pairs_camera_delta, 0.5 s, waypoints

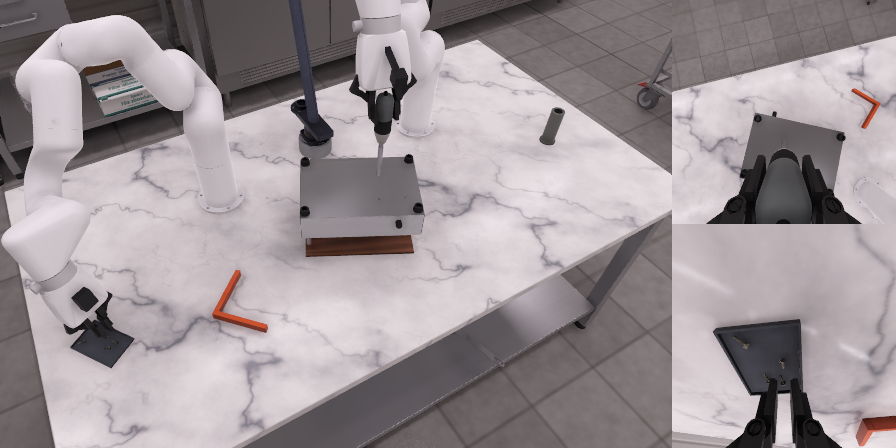R -513 221 1136, 29 76 59, 52 -64 57, 13. L 97 -231 1047, 9 86 49, -97 19 -17, 36. Camera 1049, 0 -66 -75

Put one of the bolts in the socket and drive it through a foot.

R: position x=-1 y=+11 z=+11 rotation rx=+0.0 ry=-0.1 rz=+0.0 | L: position x=+0 y=-1 z=-1 grip=-10
